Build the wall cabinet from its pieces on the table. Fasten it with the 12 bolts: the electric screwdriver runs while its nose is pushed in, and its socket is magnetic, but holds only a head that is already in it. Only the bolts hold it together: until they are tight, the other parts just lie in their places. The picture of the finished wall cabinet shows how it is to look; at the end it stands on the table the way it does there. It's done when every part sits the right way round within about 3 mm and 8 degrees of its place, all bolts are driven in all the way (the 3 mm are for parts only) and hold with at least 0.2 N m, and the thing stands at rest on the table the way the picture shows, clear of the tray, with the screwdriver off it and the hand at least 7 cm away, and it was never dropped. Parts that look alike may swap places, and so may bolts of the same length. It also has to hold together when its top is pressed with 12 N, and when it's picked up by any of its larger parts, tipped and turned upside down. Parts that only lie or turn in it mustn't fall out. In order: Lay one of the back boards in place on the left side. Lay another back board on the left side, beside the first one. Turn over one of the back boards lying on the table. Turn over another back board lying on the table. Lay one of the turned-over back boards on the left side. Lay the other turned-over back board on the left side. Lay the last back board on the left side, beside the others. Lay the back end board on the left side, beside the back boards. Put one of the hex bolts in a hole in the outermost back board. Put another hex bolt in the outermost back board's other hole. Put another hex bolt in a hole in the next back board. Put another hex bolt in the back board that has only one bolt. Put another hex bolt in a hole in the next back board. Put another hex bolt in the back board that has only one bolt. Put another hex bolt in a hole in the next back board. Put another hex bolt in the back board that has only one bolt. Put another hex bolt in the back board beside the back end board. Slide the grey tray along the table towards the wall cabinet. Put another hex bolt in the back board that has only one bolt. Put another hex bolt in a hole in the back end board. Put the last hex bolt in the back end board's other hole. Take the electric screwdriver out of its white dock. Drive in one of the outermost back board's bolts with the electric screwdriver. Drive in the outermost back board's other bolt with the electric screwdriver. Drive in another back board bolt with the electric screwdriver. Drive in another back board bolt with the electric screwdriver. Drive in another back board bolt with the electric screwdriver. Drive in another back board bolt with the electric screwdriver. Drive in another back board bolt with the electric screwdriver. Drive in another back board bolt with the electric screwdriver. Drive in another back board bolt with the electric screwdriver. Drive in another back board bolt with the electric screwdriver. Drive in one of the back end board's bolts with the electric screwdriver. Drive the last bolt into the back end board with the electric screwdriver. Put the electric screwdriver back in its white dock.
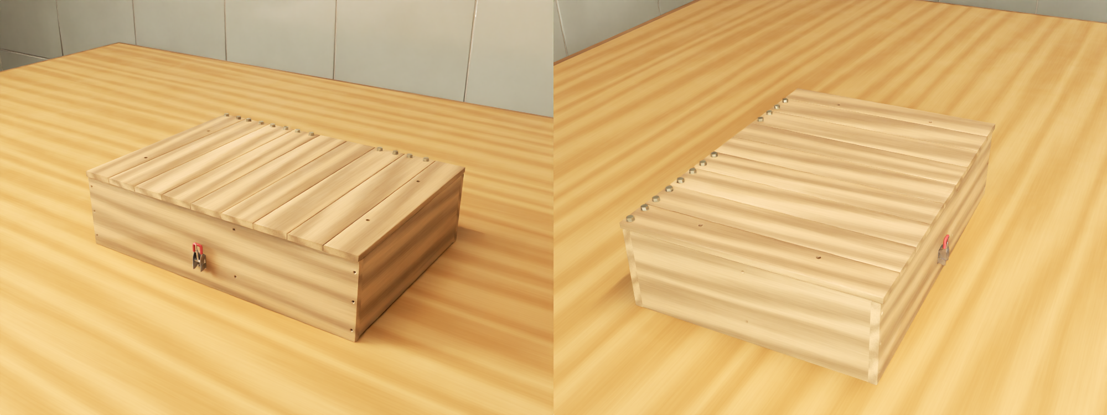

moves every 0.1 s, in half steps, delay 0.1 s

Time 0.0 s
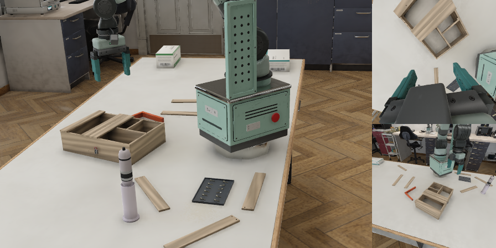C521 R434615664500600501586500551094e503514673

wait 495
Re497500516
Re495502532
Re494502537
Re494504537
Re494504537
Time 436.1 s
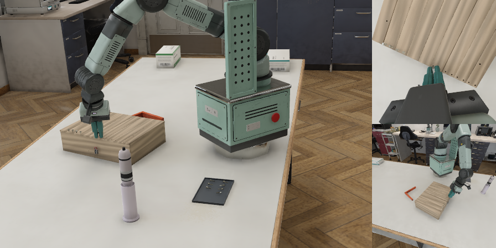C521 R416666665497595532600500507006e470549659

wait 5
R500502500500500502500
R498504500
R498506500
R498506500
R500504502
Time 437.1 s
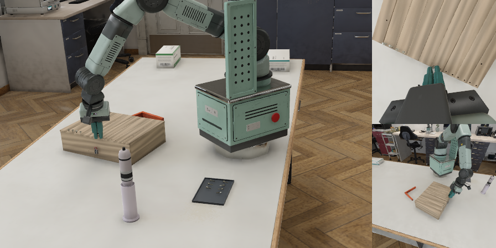C521 R416667665496595532600501507006e470549658

R500506502
hold
R500504500
hold
hold
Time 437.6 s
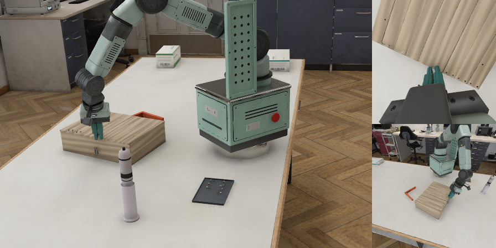C521 R416668665497595532600501507006e469550658

hold
hold
hold
hold
hold
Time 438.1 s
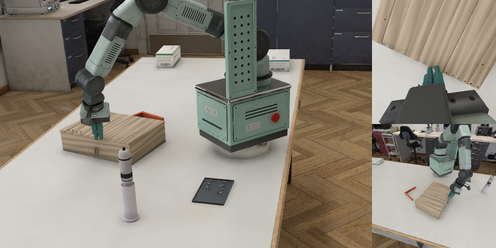C521 R416668665497595532600501507006e469550658

hold
hold
hold
hold
hold
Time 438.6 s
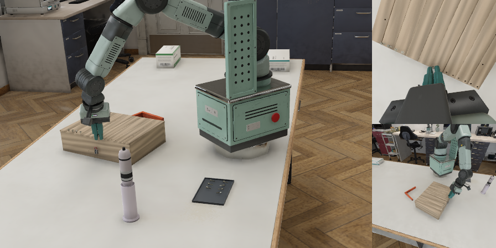C521 R416668665497595532600501507006e469550658

hold
hold
hold
hold
hold
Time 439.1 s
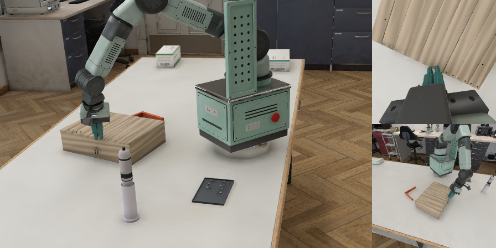C521 R416668665497595532600501507006e469550658

hold
hold
hold
hold
hold
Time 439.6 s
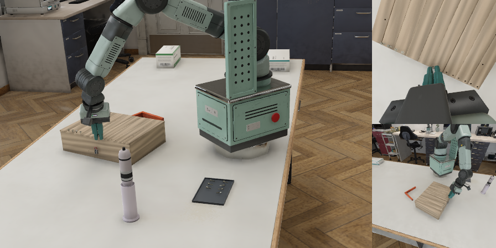C521 R416668665497595532600501507006e469550658

hold
hold
hold
hold
hold
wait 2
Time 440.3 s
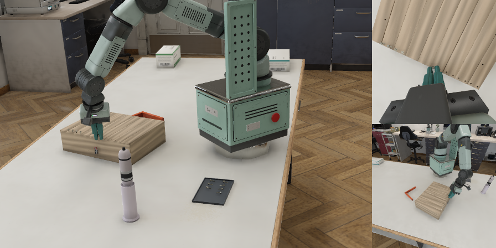C521 R416668665497595532600501507006e469550658

hold
hold
hold
hold
hold
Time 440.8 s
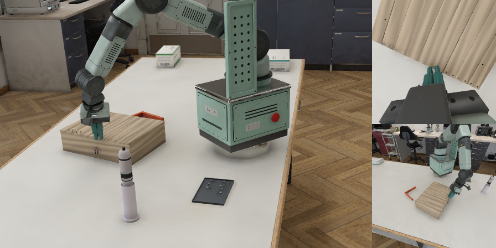C521 R416668665497595532600501507006e469550658

hold
hold
hold
hold
hold
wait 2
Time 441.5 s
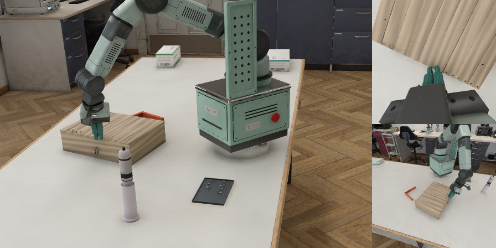C521 R416668665497595532600501507006e469550658

hold
hold
hold
hold
hold
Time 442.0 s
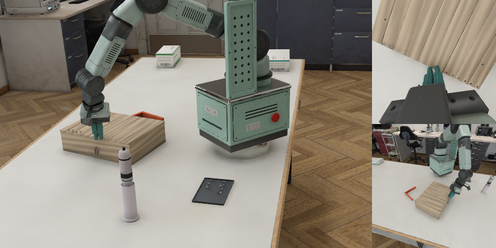C521 R416668665497595532600501507006e469550658

hold
R500500500500500500514
R500500500500500500504
hold
hold
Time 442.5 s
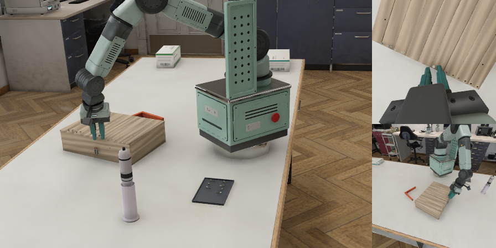C521 R416668665496595532600501507018e469550658

hold
hold
R500498498
R500492498
R500484498
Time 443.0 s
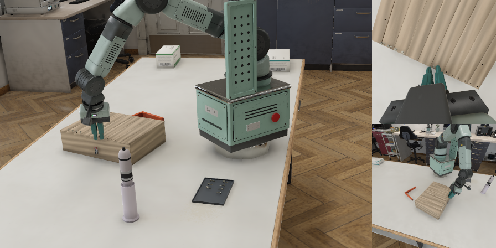C521 R416668665497595532600501507010e470550658

R505476497498498500500
R511466492496496499518
R525466482488492498500
R544474469480486497500
R564488456474478496500
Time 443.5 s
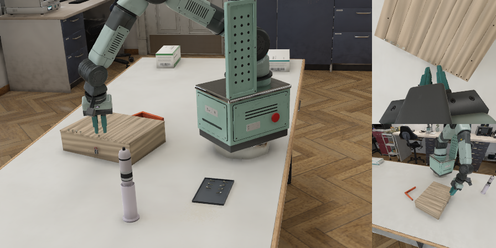C521 R420661662496597526599501512024e473543660

R578500442469472493500
R592510436463470490500e512472563
R595512439462470488500
R597514439462470486500
R593518438462468482500
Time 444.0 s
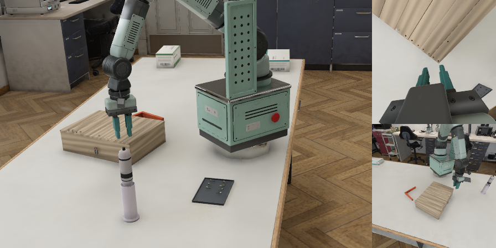C521 R442661647501600495593501536028e478534673

R589522438465468480500
R585520439465468478500
R587516441465468476500
R584510445467470476500e463572567
R589512442468470472500
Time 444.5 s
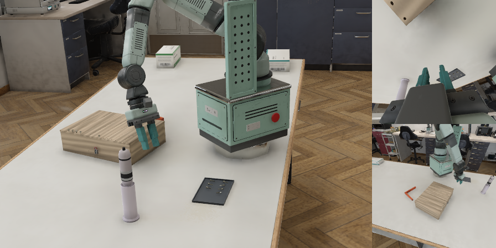C521 R466666631525592468579500562028e472543690

R589516442470470471500
R591518438473468469500
R592516436473466467500
R590516436475466466500
R585516439477470466500e470622473
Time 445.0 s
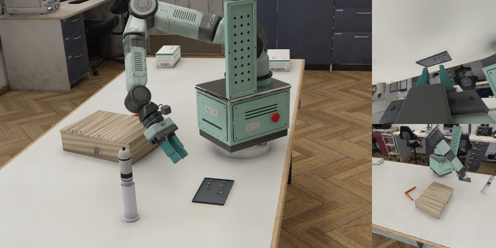C521 R489670615558570459557500582028e461568697

R576522448483474469500
R564528458486476473500
R545532471491482482500
R529532483494490489500
R516526490497496493500
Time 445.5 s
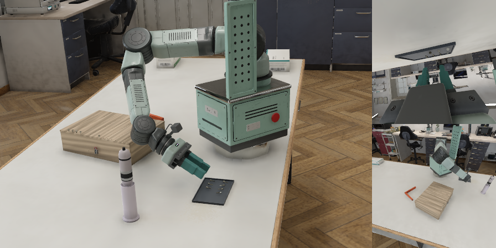C521 R505676604580550466539500592028e456595687

R507518495
R500510498
hold
hold
hold
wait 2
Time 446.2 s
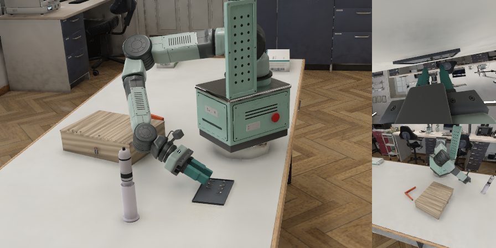C521 R507680603582547467537500593028e456601685

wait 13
R500500500500500500485
R500504500
R500510500
R500514500
R500516498
R500516498
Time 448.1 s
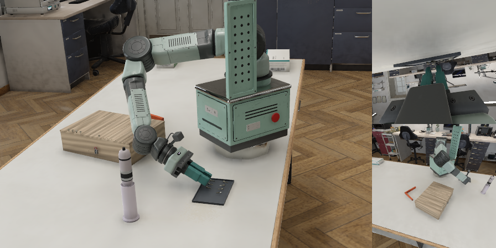C521 R507682603582547467537500593013e456602685

R500516498
R500512500
R500508500
R500504500
hold
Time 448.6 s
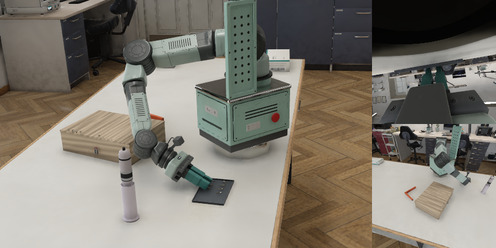C521 R507685602582547467537500593013e456605684

hold
hold
hold
hold
hold
R500500500500500500487
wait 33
R500498500
R500494500
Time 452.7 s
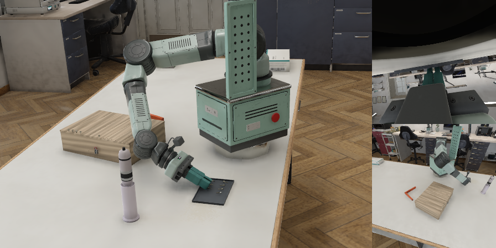C521 R507686602582547467537500593006e456605684

R500488502
R495484503500502502500
R486480510503506507500e498472522
R472476520506510511500
R454474533509516518500
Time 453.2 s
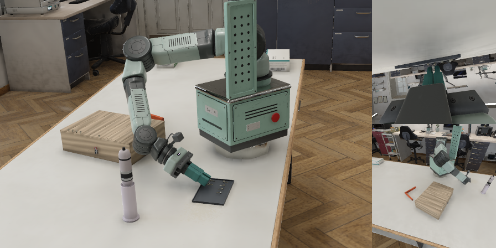C521 R506682603580549466539500592006e456601686

R435472548514524527500
R426472555517528529500
R422472558521530532500
R419470560523530532500
R422472558525530531500
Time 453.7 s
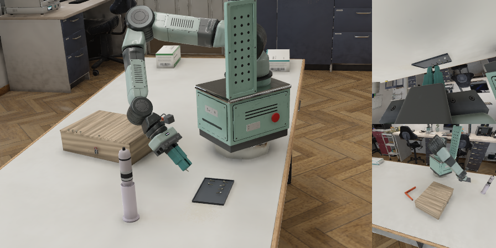C521 R489675615557571459559500581006e459575696

R422472556526530529500
R418470557528530527500e546396477
R411470560532532526500
R404470563536532526500
R411470560535532524500
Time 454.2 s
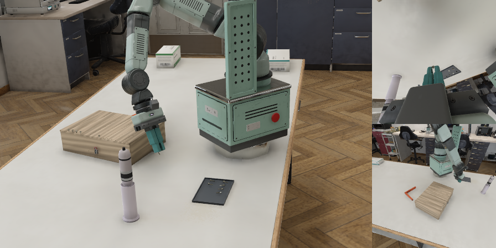C521 R467667631525591468579500561006e470546692

R414470557535532522500
R417474551536530518500e530462426
R413478548538530516500
R412476552538530514500
R410472556538532512500
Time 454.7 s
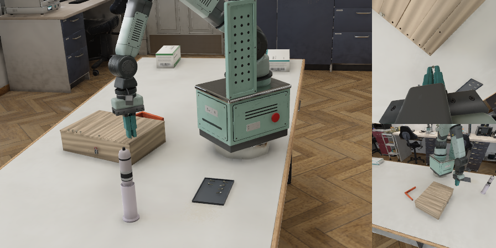C521 R444660646502600495593500536006e480533674

R413476559537530510500
R420486556535526508500
R438504546530520505500e476540464
R456520533524516504500
R476528520514508502500
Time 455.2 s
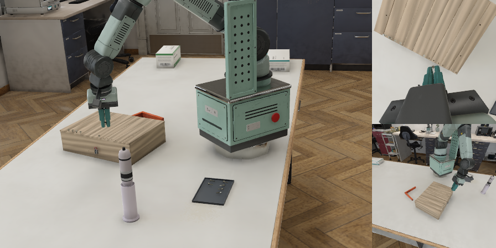C521 R424655659496597524599501513006e478538661

R491530507
R498522502
R500514500500500500500
hold
hold
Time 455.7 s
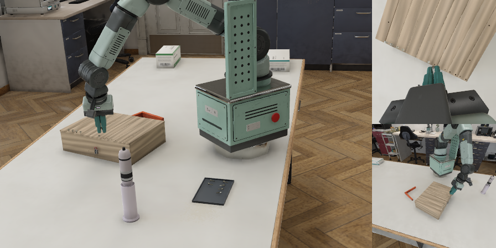C521 R420661663496595532600501508006e474544657

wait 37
R500502500
R500506500
R500510500500502500500
R500516500
R500520500
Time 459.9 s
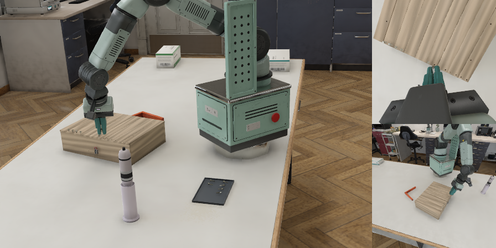C521 R420662663496595532600501507006e473544657

R502518500
R502512500
R502508500
hold
hold
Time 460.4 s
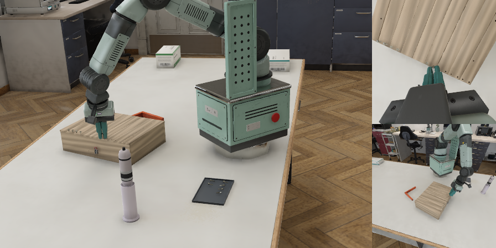C521 R420666663496595532600501507006e472547656

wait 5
R500502500497500504500
hold
hold
R500500498500500502500
hold
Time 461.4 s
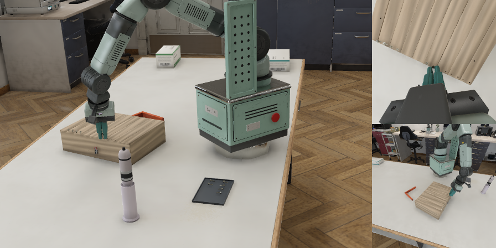C521 R420666663495595531600503507006e472546656

R500500500
hold
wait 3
R500500500504500499500
hold
hold
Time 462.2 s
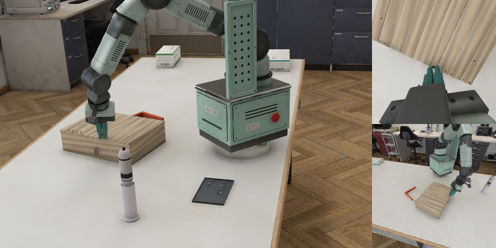C521 R420666663494595532600504507006e472546656

hold
R500500500
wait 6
R500504500500500502500
R500506500
R502506500
R500506500
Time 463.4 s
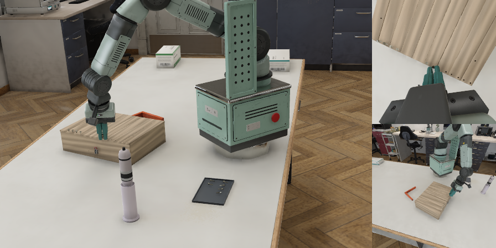C521 R420667663494594532600504507006e472547655

hold
hold
R500502500
hold
hold
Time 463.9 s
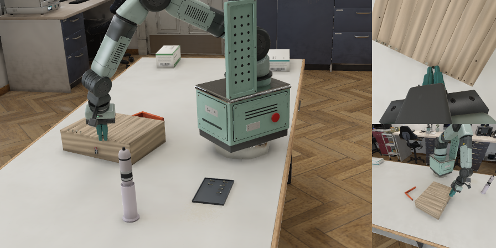C521 R420668663494594532600504507006e472548654

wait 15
R500500500500500500514
R500500500500500500504
hold
hold
hold
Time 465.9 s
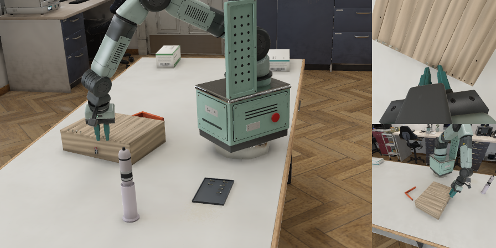C521 R420668663494594532600504507018e472548654

hold
R500498500
R498492500
R498486500
R502480498
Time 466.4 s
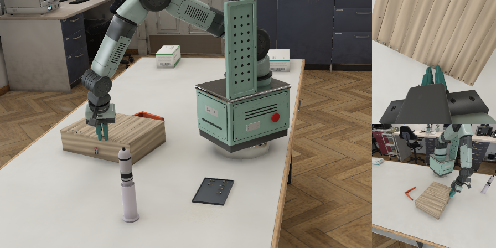C521 R420668663494594532600504507010e472547655

R507470497498498500518
R516466486492492499500
R533470475484488497500
R555482462475480494500
R573498453467474492500
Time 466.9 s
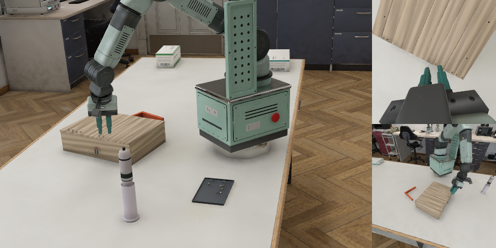C521 R423661661493596528599504511020e477540658

R586510447463470490500
R595512443462466488500
R595514443462466486500e492498588
R590518446464468484500
R589520450465468480500
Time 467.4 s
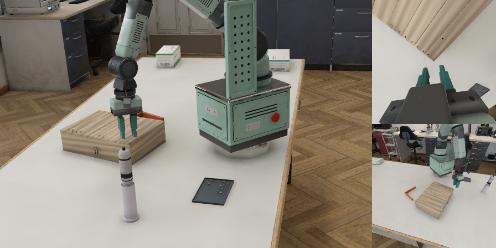C521 R446662646500600493593503538028e479533675

R592518448463466476500
R590516446463466476500
R590514444466468474500
R592514444466468470500
R592516444469466468500
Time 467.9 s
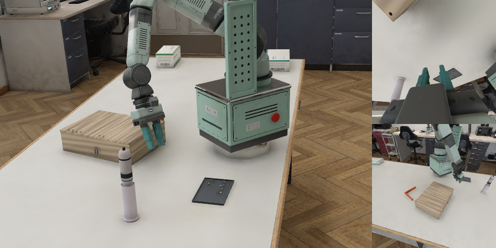C521 R470666632525591467578501563028e471545695

R590520444471466467500
R588520444473466467500e458620509
R588518444475466466500
R586518447480466464500
R574520455483472469500
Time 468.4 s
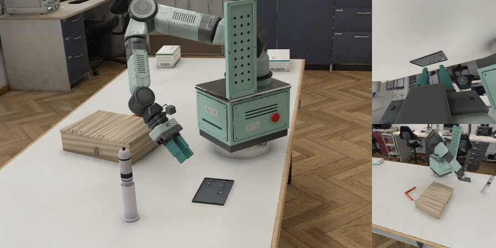C521 R494671617562568460554500584028e460575700

R563520464486476473500e485600467
R545524473491482480500
R532528481494490487500
R516524490497496493500
R505520497
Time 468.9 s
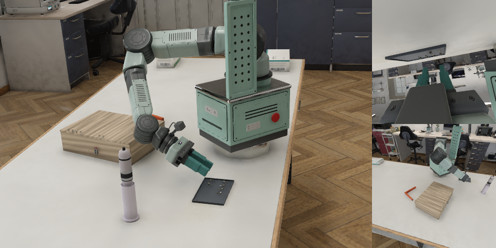C521 R508676609581549468537500593028e456598691

R498512500
hold
hold
R500500500
hold
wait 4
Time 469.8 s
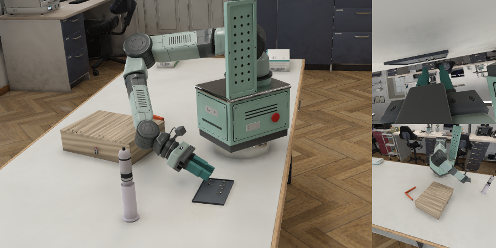C521 R509680608582547468536500593028e456601690

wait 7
R500504500500498500485
R500510502
R500514502500500500500
R500518500
R500520500
R500518500
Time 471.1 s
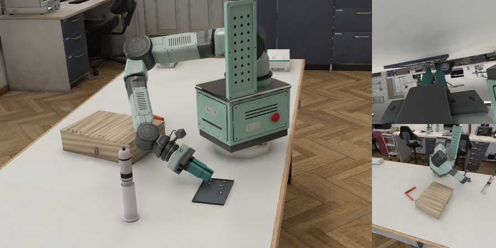C521 R509682608582547468536500593013e456603689

R500514500
R500510500
R500506500
hold
hold
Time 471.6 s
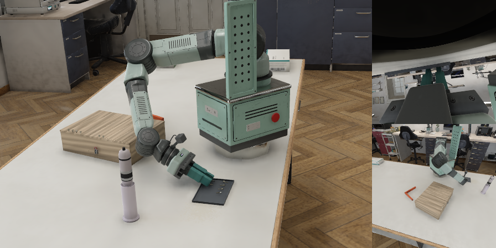C521 R509686608582547468536500593013e456605689

hold
hold
hold
hold
hold
hold
R500500500500500500487
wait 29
R500498500
R500496500
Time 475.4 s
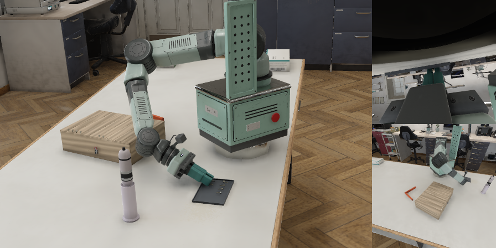C521 R509686608582547468536500593006e456605689

R498490500
R496486499
R489480506501504504500
R477474515504510511500
R459470528509516518500
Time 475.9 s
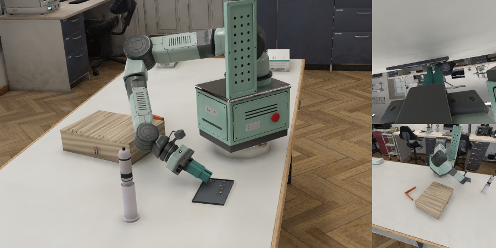C521 R507682609580549467538500593006e456602690

R443470539514522525500
R429468551517528529500e517388545
R420468558521530532500
R420468556523530530500
R420470554525530531500
